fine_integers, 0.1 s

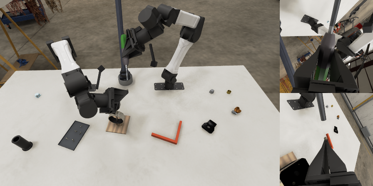R 323 49 243, -29 85 -44, 38 52 76, 2. L 184 49 330, -4 -85 -52, 52 -47 72, 30. Camera 752 130 717, -66 -3 -75, 0 100 -3
32309,4854,24309,-2755,-23242,-13164,170,18426,4855,33037,20738,5494,-3663,3028

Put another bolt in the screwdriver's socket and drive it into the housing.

31124,4938,24880,-3091,-22839,-12926,0,18431,4856,33038,20736,5501,-3661,2028
